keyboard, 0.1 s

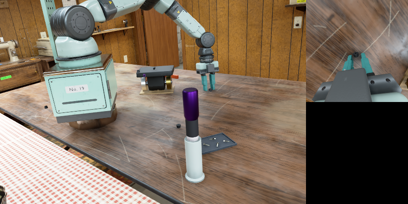R 229 394 1185, 3 99 -13, -98 0 -22, 27. Camera 408, -4 35 94, 99 10 0

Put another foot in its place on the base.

> x17
